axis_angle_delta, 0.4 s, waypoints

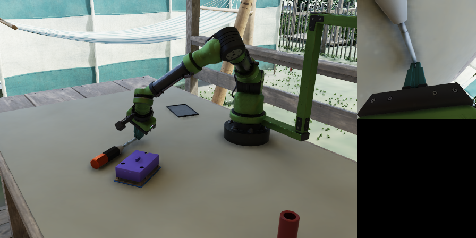R 357 -179 28, -19 -54 -82, 38 -81 45, 2. Camera 923 906 548, -53 -77 -35, -83 56 1

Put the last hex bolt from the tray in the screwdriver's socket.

position: 0.3 0.1 0.2; rotation: -0.49 0.87 0.00 7.1; gripper: 0.0
